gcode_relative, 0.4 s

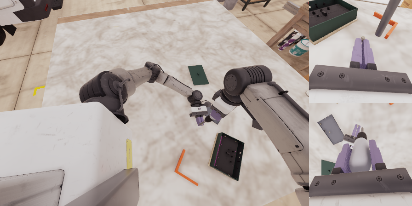R 444 164 1062, 9 -20 -98, -89 -46 1, 34. L 464 175 835, -3 -99 -14, -100 3 0, 2. Base. Camera 167 60 1455, 5 42 -91, 99 -12 0

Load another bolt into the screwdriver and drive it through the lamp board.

T1 G91 G1 X0.0 Y0.0 Z0.0 A0.0 B0.0 C0.0 S13.5
T2 G91 G1 X0.3 Y-1.7 Z-0.6 A-0.2 B0.1 C0.0 S2.8
